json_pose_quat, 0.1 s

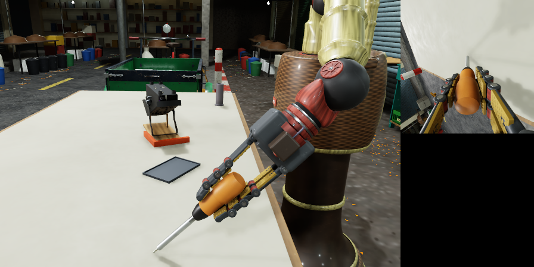R 443 792 118, 70 11 -70, -71 9 -70, 34. Base. Camera 454 1289 400, 3 -95 -31, -100 -3 1
{"arm": {"position": [0.443, 0.792, 0.118], "rotation": [0.319, -0.638, 0.666, -0.219], "gripper": 0.034}, "base": [0.000, 0.000, 0.000]}

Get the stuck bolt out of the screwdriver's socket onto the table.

{"arm": {"position": [0.442, 0.793, 0.128], "rotation": [0.319, -0.637, 0.666, -0.220], "gripper": 0.018}}
